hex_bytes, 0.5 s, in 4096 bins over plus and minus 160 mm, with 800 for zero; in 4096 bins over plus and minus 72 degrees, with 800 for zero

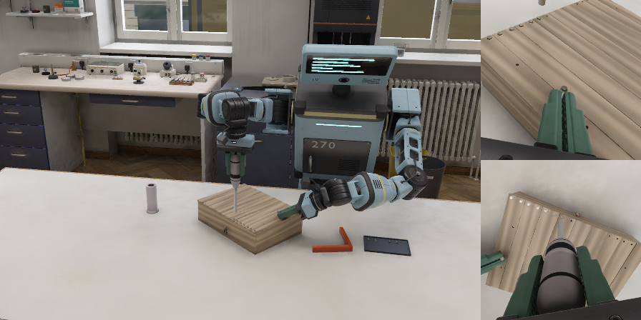R -10 626 1496, 0 100 0, -97 0 25, 33. L 145 786 1506, -84 50 22, 25 -1 97, 2. Base. Camera 1643, 0 37 93, 100 -1 0

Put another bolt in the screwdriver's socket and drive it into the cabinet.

70235F68C800800800FFF80A8045E2806928802FFF800800800
